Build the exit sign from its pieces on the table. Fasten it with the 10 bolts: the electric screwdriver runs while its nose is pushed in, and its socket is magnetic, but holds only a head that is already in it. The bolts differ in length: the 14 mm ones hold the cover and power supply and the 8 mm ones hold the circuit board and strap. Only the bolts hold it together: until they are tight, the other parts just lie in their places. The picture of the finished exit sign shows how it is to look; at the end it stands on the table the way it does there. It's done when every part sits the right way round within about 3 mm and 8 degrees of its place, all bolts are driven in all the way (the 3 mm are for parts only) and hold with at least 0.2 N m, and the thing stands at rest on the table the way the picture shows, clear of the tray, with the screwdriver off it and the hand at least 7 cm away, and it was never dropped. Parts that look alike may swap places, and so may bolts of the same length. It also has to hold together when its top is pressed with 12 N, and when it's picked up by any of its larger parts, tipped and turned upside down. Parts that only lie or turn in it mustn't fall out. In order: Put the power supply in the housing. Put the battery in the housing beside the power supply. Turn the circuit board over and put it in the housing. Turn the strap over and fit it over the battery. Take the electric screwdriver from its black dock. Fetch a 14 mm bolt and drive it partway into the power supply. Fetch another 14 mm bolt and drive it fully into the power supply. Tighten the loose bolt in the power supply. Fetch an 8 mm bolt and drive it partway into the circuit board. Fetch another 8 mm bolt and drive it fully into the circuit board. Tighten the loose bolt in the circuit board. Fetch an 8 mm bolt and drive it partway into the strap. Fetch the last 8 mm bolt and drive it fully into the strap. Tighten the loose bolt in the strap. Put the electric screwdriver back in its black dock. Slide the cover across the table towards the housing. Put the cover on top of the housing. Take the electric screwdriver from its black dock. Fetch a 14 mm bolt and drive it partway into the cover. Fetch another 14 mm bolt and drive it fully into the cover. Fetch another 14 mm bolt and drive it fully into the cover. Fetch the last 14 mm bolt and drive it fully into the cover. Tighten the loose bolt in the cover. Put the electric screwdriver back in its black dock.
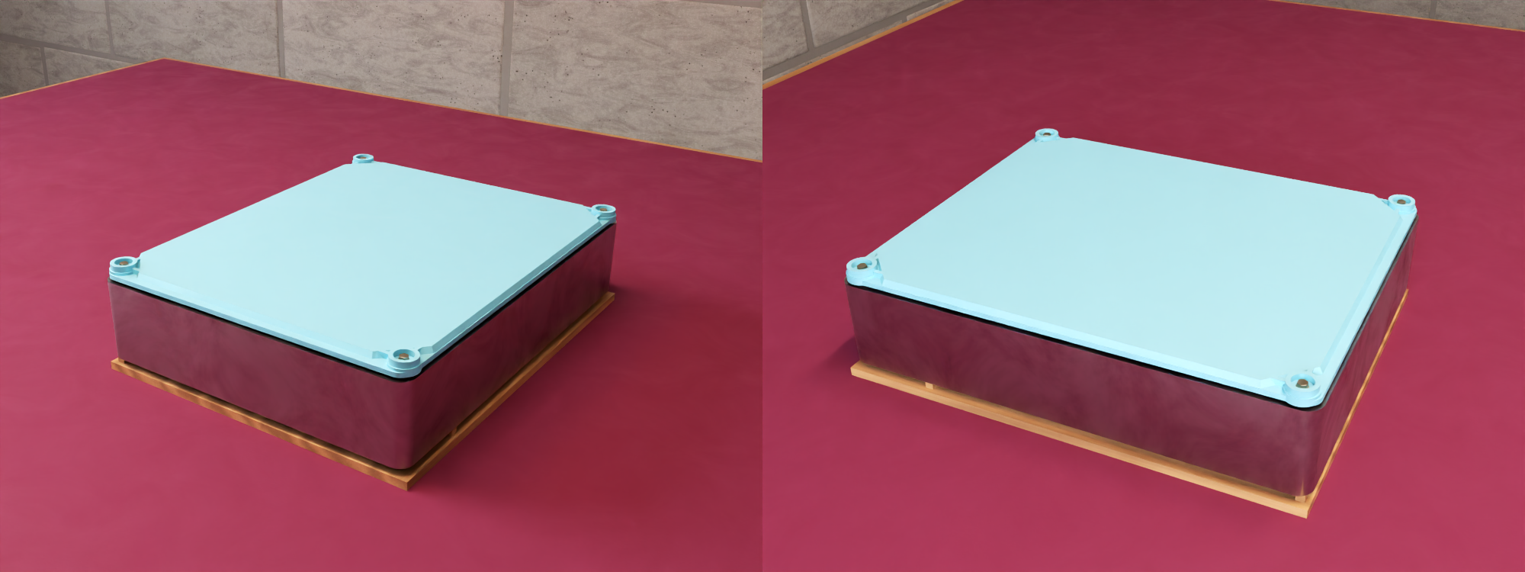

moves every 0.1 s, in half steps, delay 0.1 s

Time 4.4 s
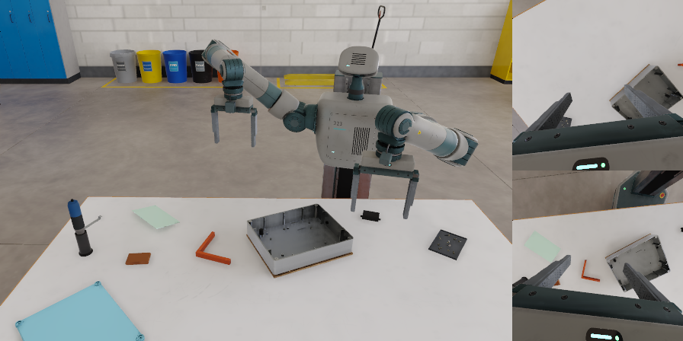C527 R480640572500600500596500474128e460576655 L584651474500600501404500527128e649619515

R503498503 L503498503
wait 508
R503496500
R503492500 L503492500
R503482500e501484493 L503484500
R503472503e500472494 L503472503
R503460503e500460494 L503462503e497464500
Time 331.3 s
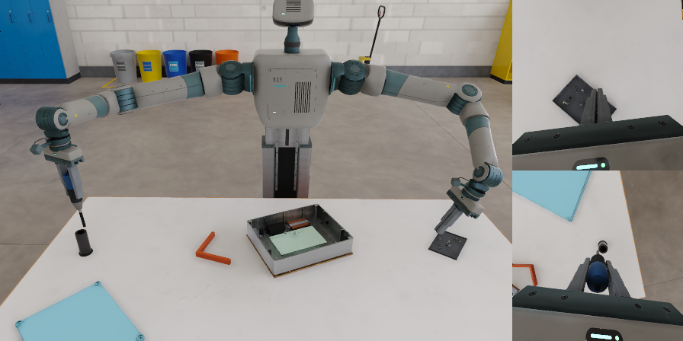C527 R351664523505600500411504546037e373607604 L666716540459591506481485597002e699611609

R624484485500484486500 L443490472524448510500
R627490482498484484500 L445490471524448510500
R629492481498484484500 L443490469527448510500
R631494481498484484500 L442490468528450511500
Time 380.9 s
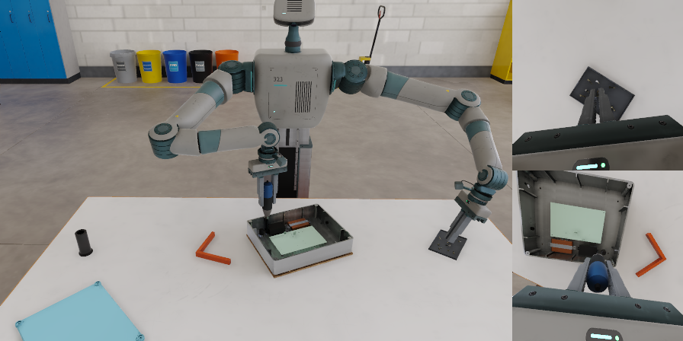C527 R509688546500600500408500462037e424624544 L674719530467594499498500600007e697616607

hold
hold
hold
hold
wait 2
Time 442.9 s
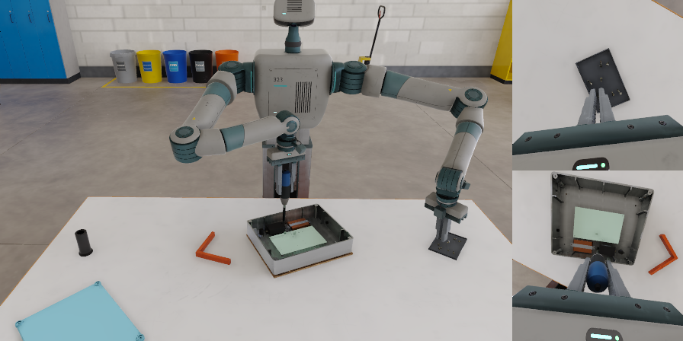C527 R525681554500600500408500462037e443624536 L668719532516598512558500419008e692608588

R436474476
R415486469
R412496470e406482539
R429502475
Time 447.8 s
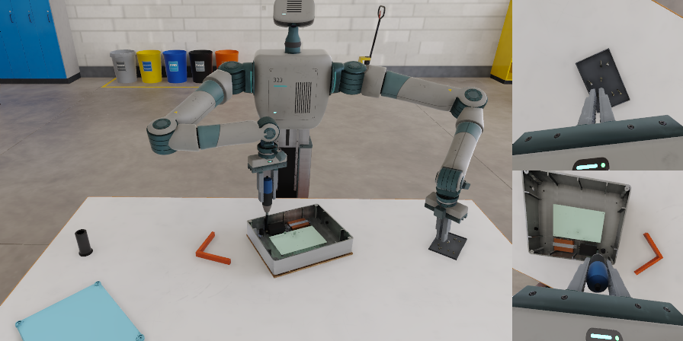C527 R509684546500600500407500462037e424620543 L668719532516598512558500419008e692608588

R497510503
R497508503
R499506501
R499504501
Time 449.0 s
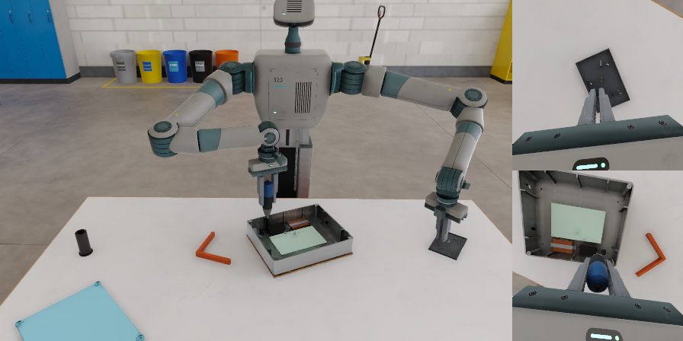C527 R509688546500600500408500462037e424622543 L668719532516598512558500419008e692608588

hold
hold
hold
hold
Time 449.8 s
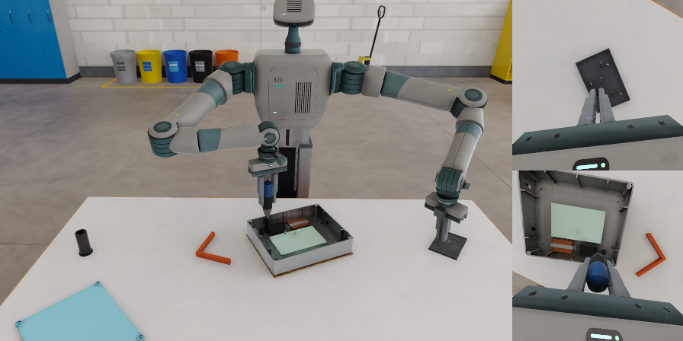C527 R509688546500600500408500462037e424622543 L668719532516598512558500419008e692608588

R497504503
hold
R499504501
R499504501
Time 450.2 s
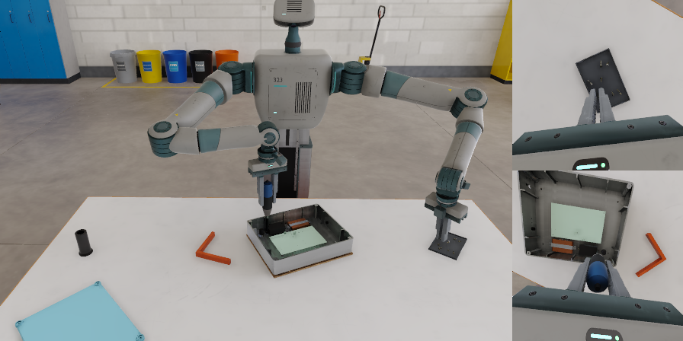C527 R509688546500600500408500462037e424623544 L668719532516598512558500419008e692608588

hold
R497504503
hold
R496504504
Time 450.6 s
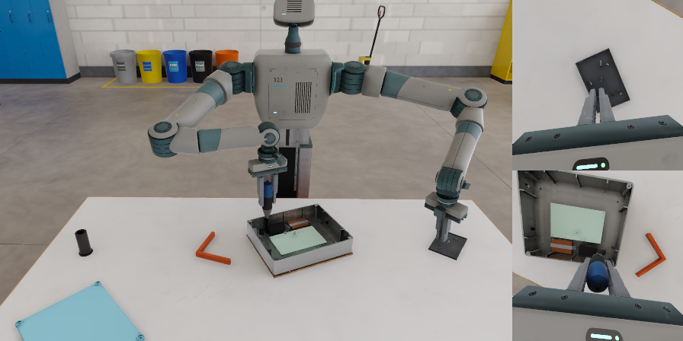C527 R509688546500600500408500462037e424623544 L668719532516598512558500419008e692608588

R497504500
R497504500
R499504499
R500504500
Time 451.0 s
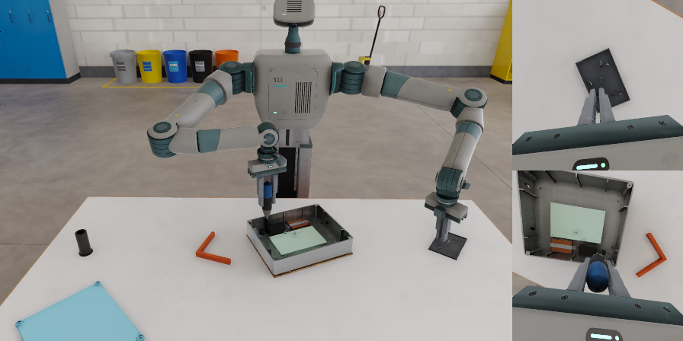C527 R509688546500600500408500462037e424623544 L668719532516598512558500419008e692609588

R501504501
hold
R500504503
hold
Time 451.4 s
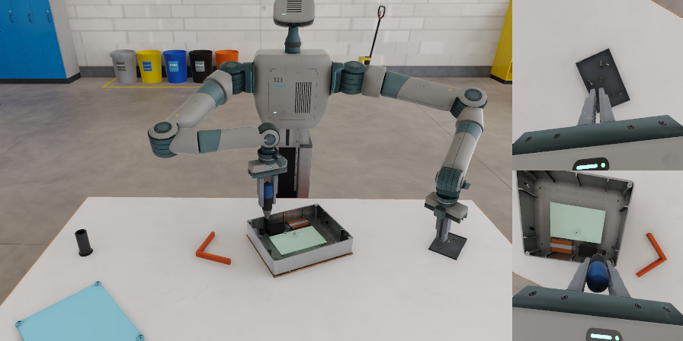C527 R509689546500600500408500462037e424623544 L668719532516598512558500419008e692608588

R497504503
hold
R499506501
hold
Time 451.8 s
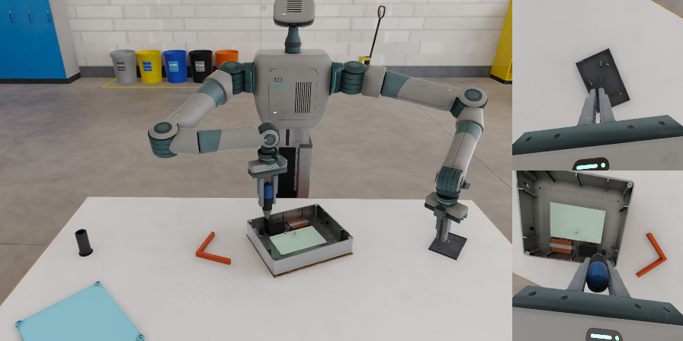C527 R509689546500600500408500462037e424623544 L668719532516598512558500419008e692608588

hold
R499504501
hold
hold
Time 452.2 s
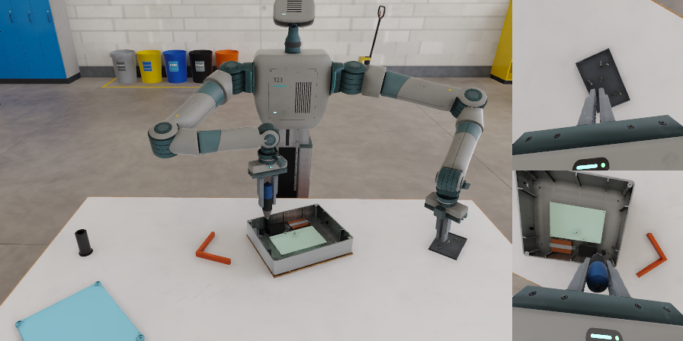C527 R509689546500600500408500462037e424623544 L668719532516598512558500419008e692608588

R499506501
hold
hold
hold
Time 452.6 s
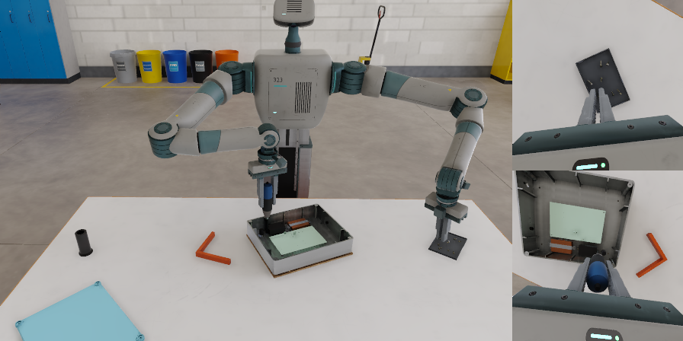C527 R509689546500600500408500462037e424624544 L668719532516598512558500419008e692609588

hold
hold
hold
hold
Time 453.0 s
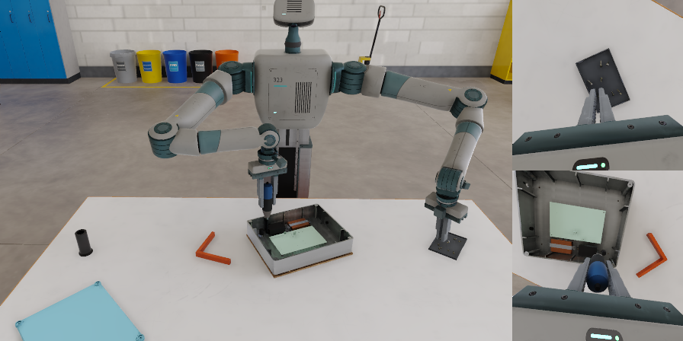C527 R509689546500600500408500462037e424624544 L668719532516598512558500419008e692609588

R499506501
hold
hold
hold
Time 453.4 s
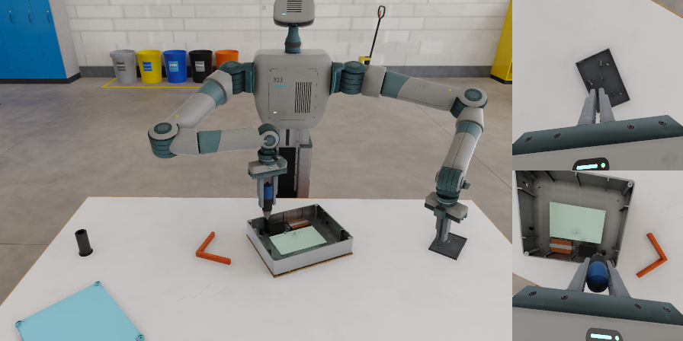C527 R509690546500600500408500462037e424624544 L668719532516598512558500419008e692609588

hold
hold
hold
hold
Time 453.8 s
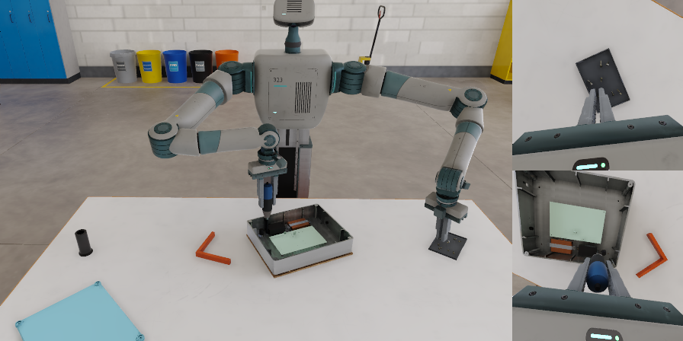C527 R509690546500600500408500462037e424624544 L668719532516598512558500419008e692609588

Re513624547
hold
hold
hold
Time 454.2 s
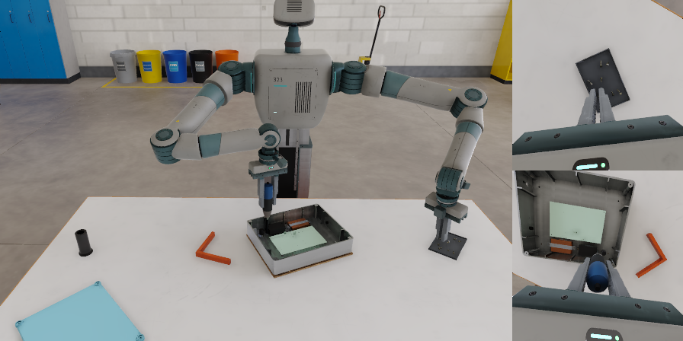C527 R509689546499600500408499461037e426633547 L668719532516598512558500419008e692608588

hold
hold
hold
hold
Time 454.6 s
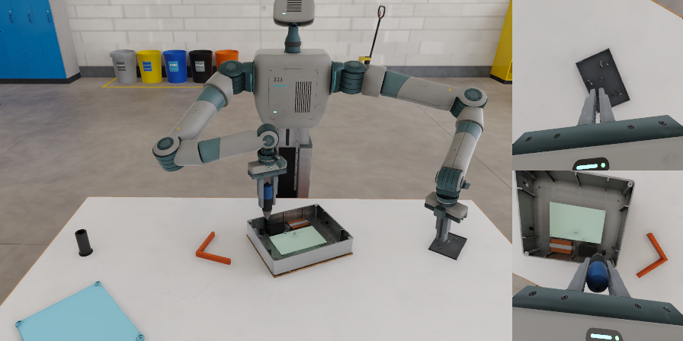C527 R509690546500600500408500462037e426639550 L668719532516598512558500419008e692608588

hold
hold
hold
hold
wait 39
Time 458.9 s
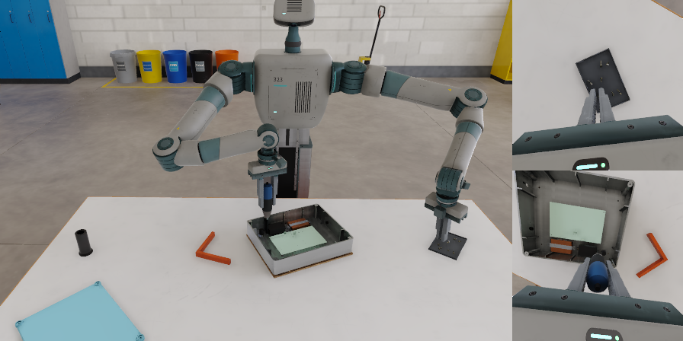C527 R509690546500600500408500462037e426639550 L668719532516598512558500419008e692608588

hold
R499500501e500494497 L499498501
R499498501e499484493 L499500501
R499494501e497476489 L499504501
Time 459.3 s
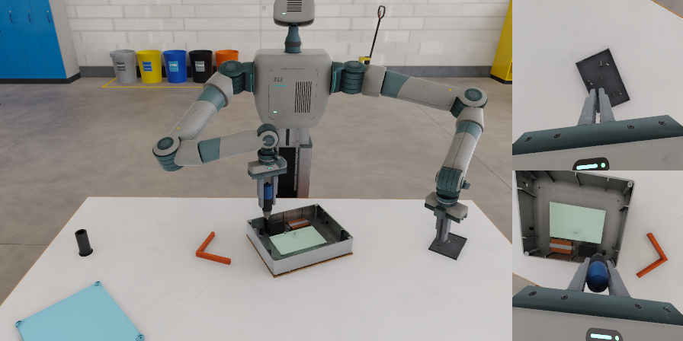C527 R509689546500600500408500462037e426639550 L668719532516598512558500419008e692608588

R497492503e497472489 L500510500
R497490503e497470489 L500512500
R497490503e497468489 L501512501
R499486501e500466486 L500510503
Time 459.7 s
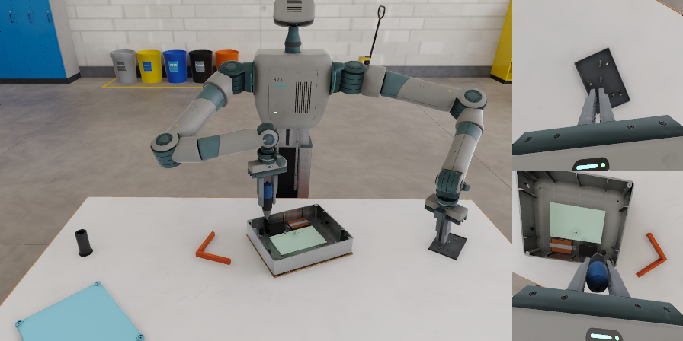C527 R509689546500600500408500462037e425634548 L668721532516598512558500419008e692609587

R499482501e500466486 L501510504
R499480501 L500510503
R500480503 L500508503
R497478503
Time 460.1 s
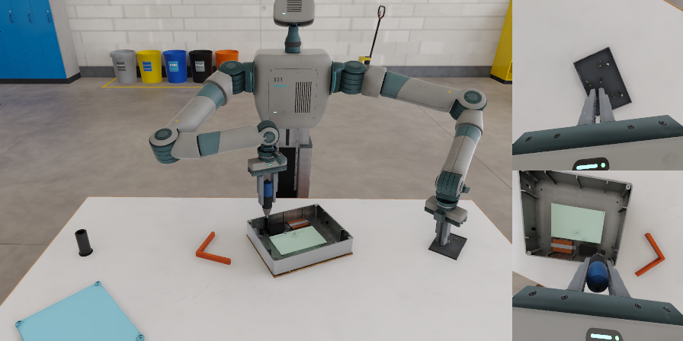C527 R509687546500600500408500462037e425629546 L669723532516598512558500419008e691610587

R496476504
R497474506
R496474507
R497478506
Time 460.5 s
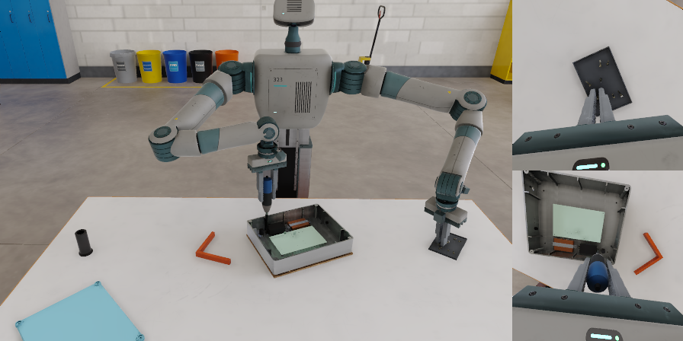C527 R509683546500600500408500462037e425627545 L669723532516598512558500419008e691610587

R497482506
R499488504
hold
R497494503
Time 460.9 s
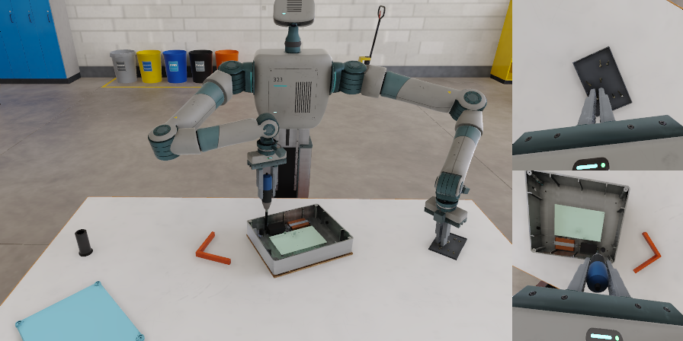C527 R509681547500600500408500462037e425626545 L669723532516598512558500419008e691610587

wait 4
L500500503
hold
L500502503
hold
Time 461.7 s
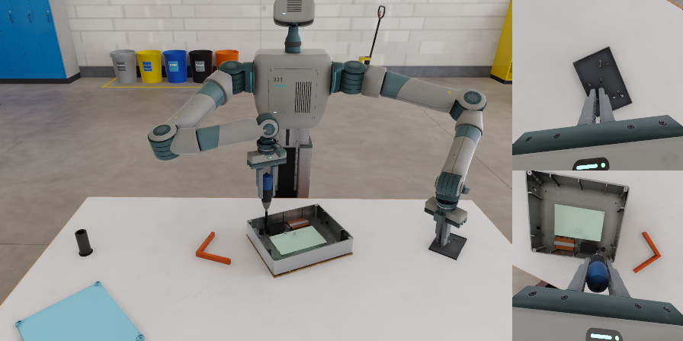C527 R508681547500600500408500462037e424626545 L669724532516598512558500419008e691610587

L500500503
L500500503
hold
L499500504
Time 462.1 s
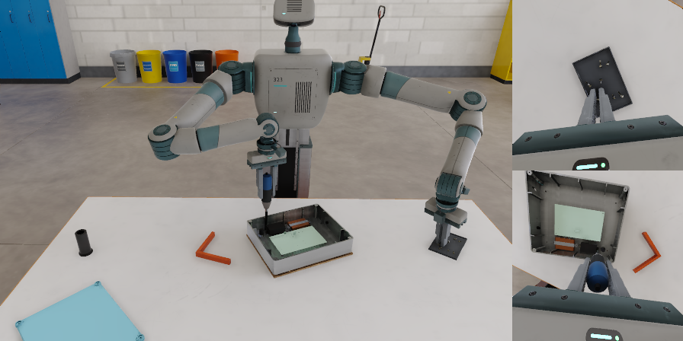C527 R508681547500600500408500462037e424626545 L669724532516598512558500419008e691610587

L497502503
hold
L499498501
hold
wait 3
